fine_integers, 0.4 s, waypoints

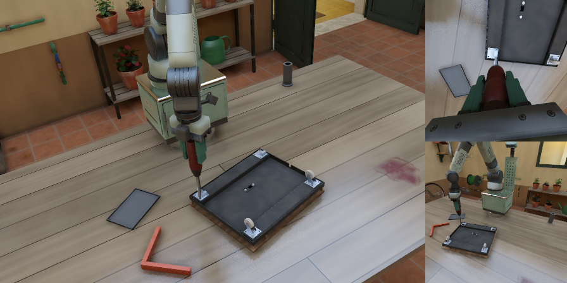R 381 -143 203, 0 0 -100, 86 50 0, 35. Camera 1191 -469 869, -73 35 -58, 48 87 -9
38078,-14332,20288,15665,27221,-34,3542

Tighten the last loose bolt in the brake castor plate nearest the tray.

38047,-14319,20113,15690,27202,-34,36
